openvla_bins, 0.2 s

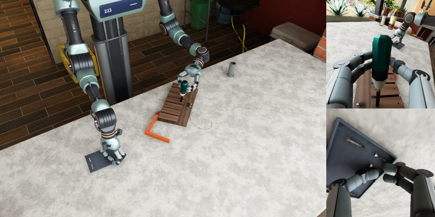R -222 237 1122, 3 85 52, 91 19 -37, 6, tips 0 -12 129, 12 11 130, -12 11 131. L 106 -108 1246, -46 77 -44, -89 -43 17, 27, tips 0 23 145, 12 -21 147, -12 -22 146. Base. Camera 964, 0 -71 -70

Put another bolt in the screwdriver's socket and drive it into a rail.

128 129 128 128 128 128 11 128 128 128 128 128 128 128 128 128 128 133 124 141 128 128 24 128 128 128 128 128 128 128 128 128 128 128 128
